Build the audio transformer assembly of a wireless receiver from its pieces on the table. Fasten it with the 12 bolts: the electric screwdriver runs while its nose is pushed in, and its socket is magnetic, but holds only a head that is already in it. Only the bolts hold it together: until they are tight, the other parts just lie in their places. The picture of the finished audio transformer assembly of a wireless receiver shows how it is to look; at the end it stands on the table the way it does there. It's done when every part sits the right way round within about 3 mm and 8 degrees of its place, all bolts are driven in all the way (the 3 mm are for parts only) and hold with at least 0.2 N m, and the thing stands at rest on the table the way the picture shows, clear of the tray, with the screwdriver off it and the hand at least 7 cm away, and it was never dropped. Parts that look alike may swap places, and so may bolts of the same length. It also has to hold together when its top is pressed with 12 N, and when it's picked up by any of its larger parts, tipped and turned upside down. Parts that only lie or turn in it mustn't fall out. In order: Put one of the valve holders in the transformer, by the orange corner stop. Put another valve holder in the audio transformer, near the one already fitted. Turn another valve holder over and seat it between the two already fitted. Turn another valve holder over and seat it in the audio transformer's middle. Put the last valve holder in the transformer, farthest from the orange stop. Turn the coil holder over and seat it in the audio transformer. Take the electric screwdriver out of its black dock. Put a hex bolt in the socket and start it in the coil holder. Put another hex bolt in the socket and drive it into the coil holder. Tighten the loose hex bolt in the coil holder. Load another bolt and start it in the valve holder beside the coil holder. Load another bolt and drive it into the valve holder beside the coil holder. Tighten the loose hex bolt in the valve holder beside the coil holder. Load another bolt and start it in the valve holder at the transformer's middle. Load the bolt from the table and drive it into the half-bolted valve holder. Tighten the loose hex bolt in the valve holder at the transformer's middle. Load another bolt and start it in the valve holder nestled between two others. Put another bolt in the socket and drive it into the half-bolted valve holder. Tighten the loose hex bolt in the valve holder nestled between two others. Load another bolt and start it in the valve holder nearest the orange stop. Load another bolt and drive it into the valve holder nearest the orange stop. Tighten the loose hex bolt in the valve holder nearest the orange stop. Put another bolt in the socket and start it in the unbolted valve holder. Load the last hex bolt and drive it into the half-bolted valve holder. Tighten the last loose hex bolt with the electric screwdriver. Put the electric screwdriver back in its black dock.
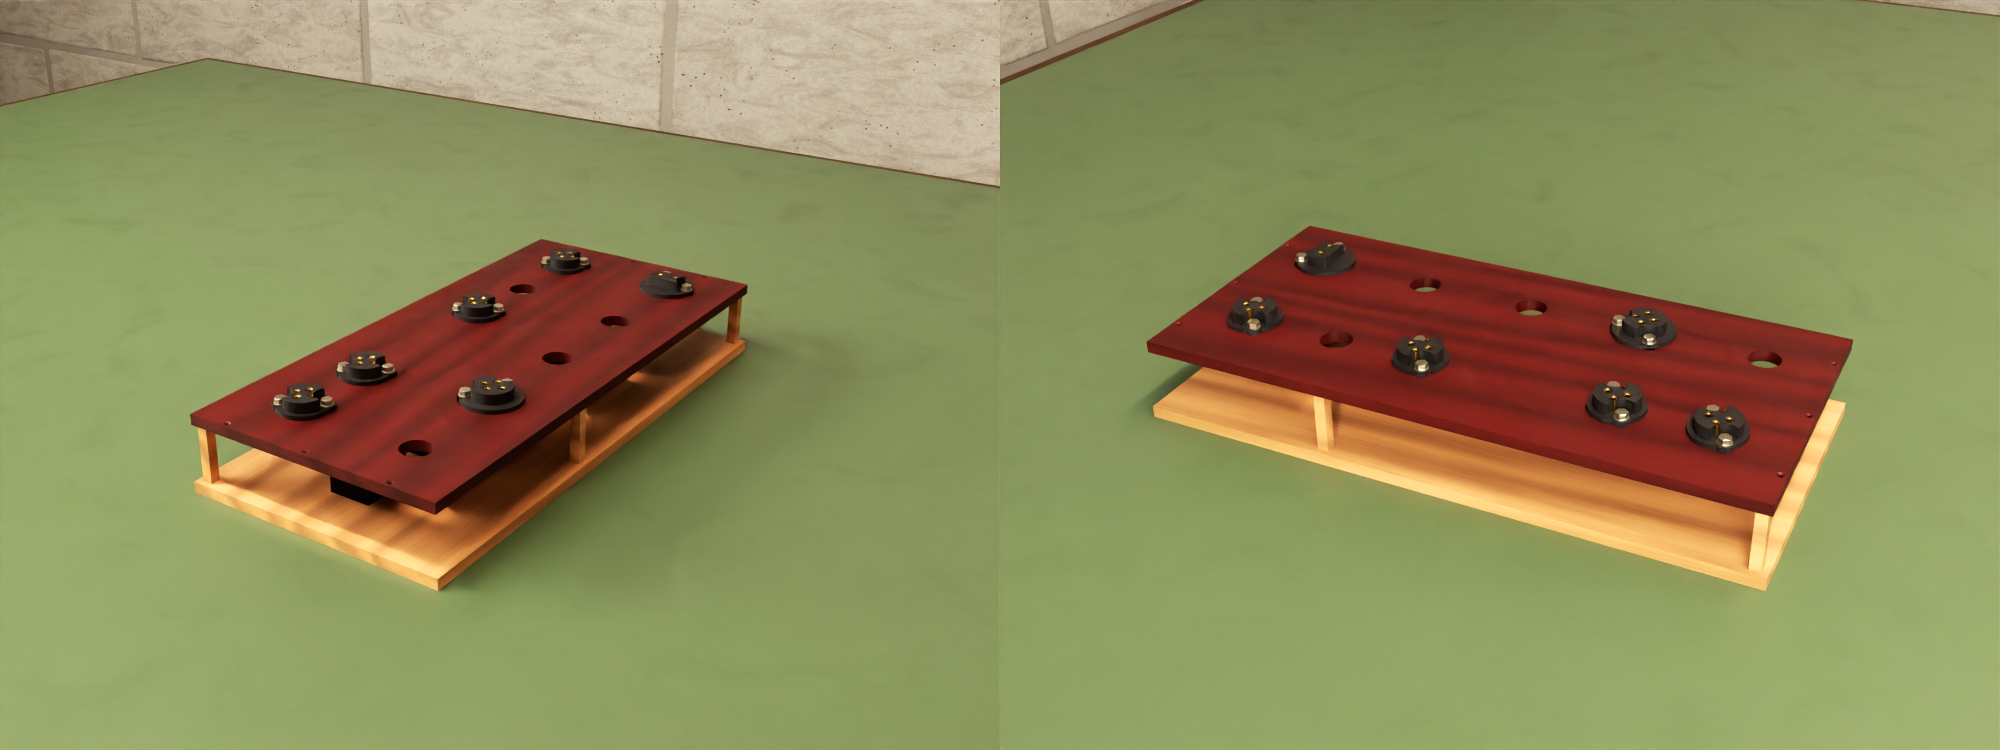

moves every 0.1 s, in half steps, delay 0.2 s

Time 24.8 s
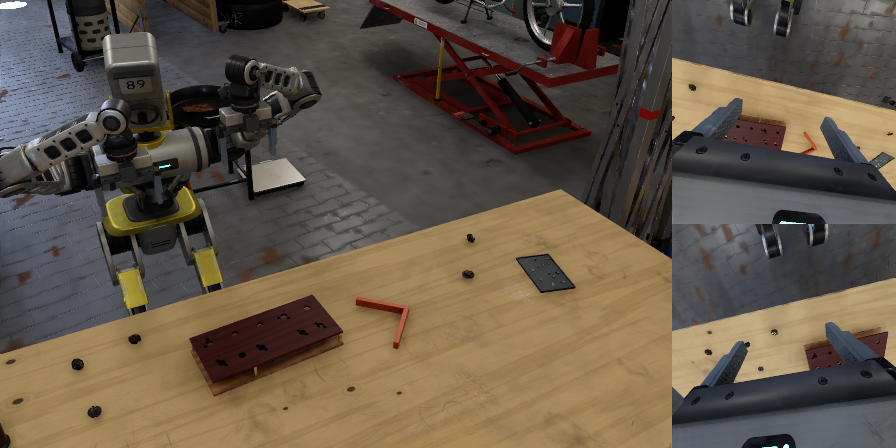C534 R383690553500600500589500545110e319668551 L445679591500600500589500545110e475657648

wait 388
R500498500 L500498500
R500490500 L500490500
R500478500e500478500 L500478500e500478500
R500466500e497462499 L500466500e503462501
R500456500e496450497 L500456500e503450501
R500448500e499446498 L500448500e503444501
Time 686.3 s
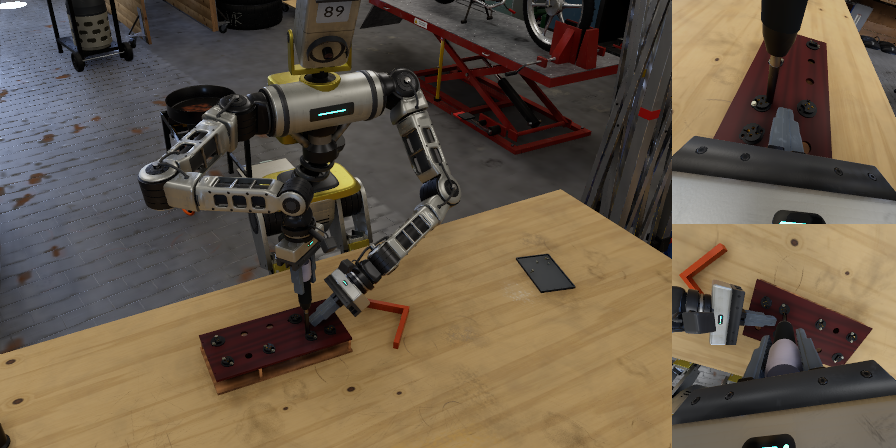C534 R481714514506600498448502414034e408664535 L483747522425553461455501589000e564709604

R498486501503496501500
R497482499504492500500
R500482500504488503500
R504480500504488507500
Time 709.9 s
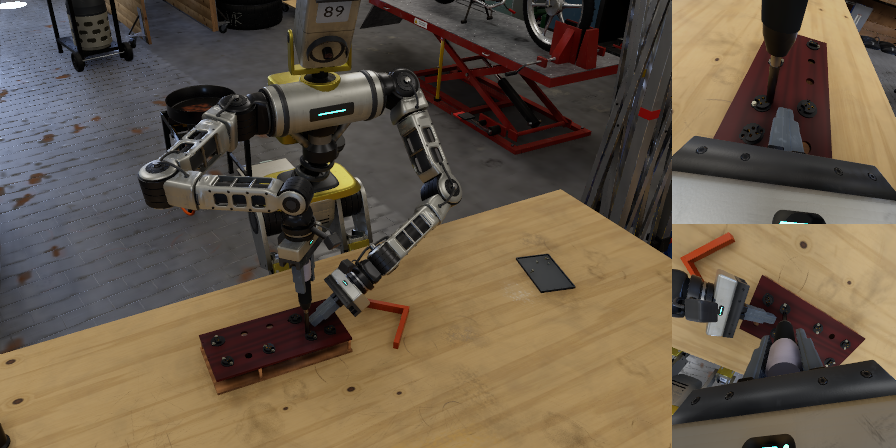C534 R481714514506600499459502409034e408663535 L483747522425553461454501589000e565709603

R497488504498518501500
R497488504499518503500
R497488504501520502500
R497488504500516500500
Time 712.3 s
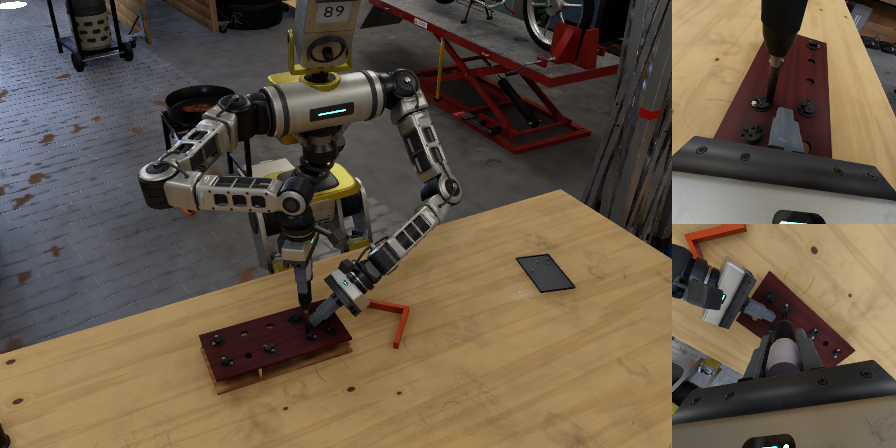C534 R481714515507600500478501403034e408664535 L483747522424553461454501589000e565709603

hold
hold
hold
hold
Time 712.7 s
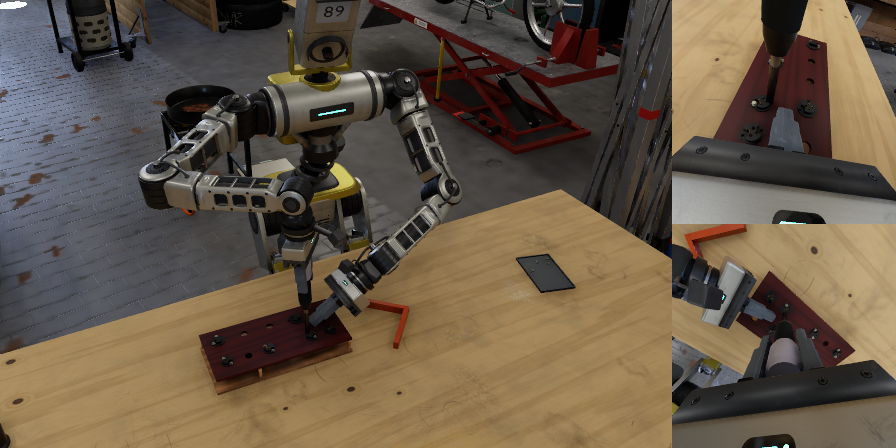C534 R481714515507600500478501403034e408664535 L483747522425553461454501589000e565709603

hold
hold
hold
hold
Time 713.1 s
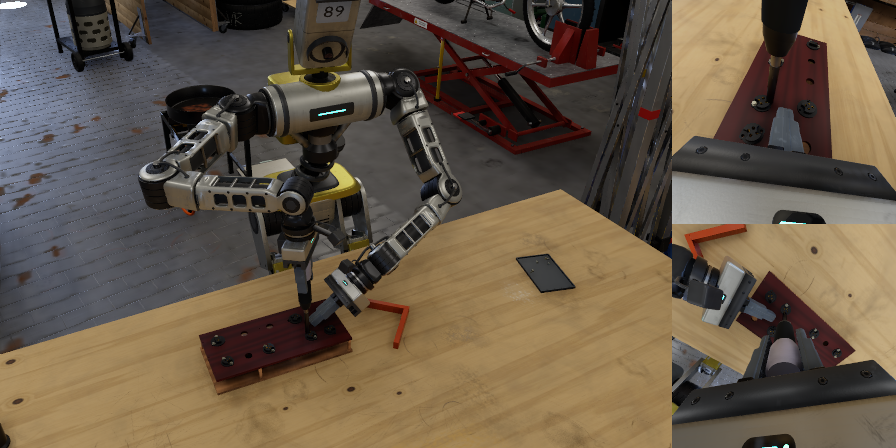C534 R481714515507600500478501403034e408664535 L483747522425553461454501589000e565709603

hold
hold
hold
hold
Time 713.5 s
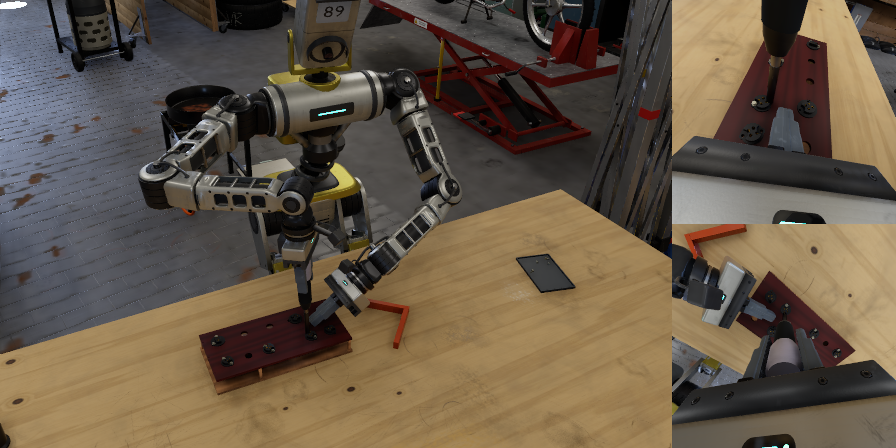C534 R481714515507600500478501403034e408664535 L483747522425553461454501589000e565709603

hold
hold
hold
hold
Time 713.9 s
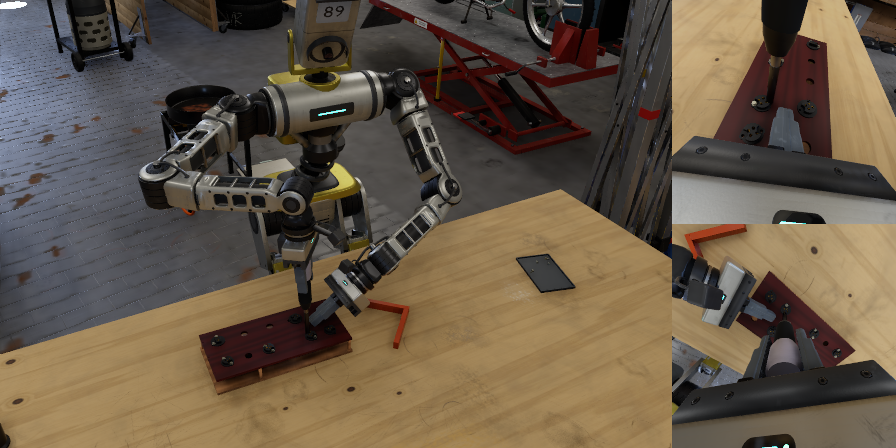C534 R481714515507600500478501403034e408664535 L483747522424553461454501589000e565709603

hold
hold
hold
hold
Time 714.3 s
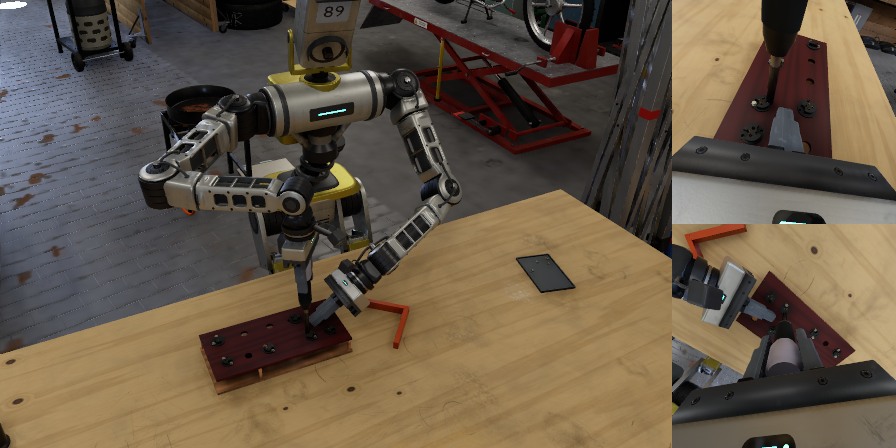C534 R481714515507600500478501403034e408664535 L483747522424553461454501589000e565709603

R500486504
hold
hold
hold
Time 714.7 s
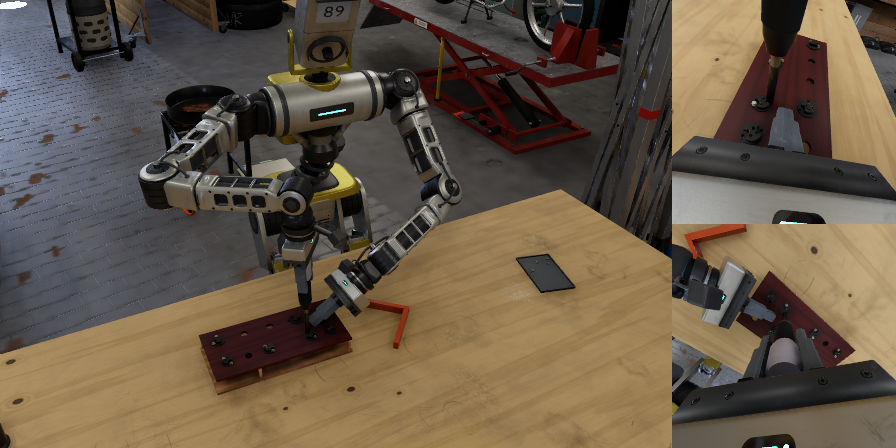C534 R481714515506600500478501403034e408664535 L483747522425553461454501589000e565709603

R498486505
hold
hold
hold
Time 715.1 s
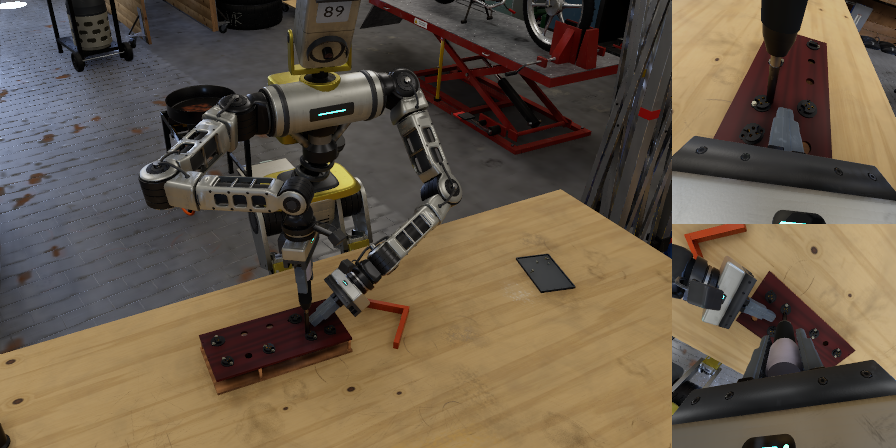C534 R481714515506600500478501403034e408664535 L483747522424553461454501589000e565709603

hold
hold
hold
hold
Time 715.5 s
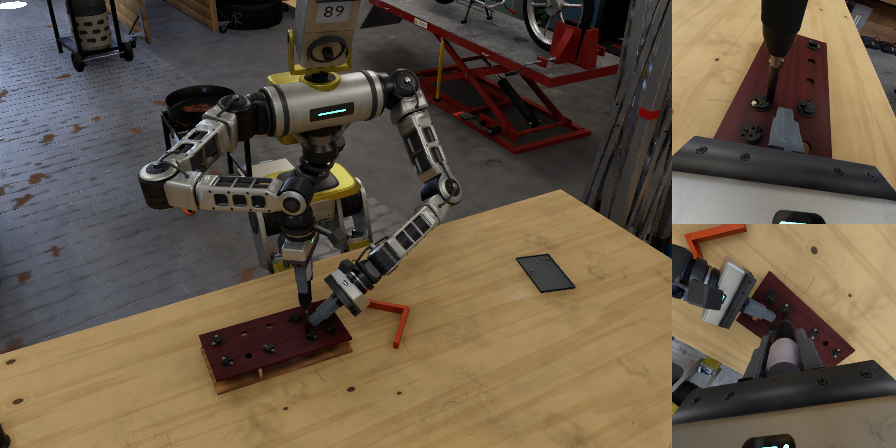C534 R481714515507600500478501403034e408664535 L483747522424553461454501589000e565709603

hold
hold
hold
hold
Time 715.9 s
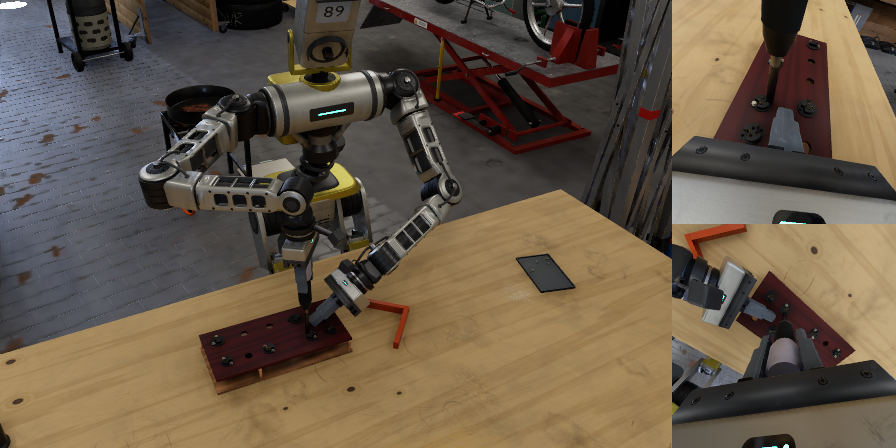C534 R481714515507600500478501403034e408664535 L483747522425553461454501589000e565709603

hold
hold
hold
hold
